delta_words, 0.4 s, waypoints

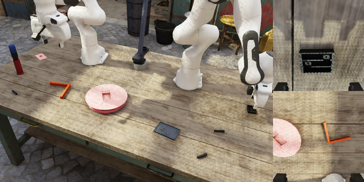R -393 481 1040, -1 100 0, -92 -1 39, 80. L 652 776 982, 0 100 0, -27 0 -96, 77. Camera 1603, 1 59 81, 100 -2 0

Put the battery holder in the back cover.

L right 3 down 44 away 1 ccw 1 close 5
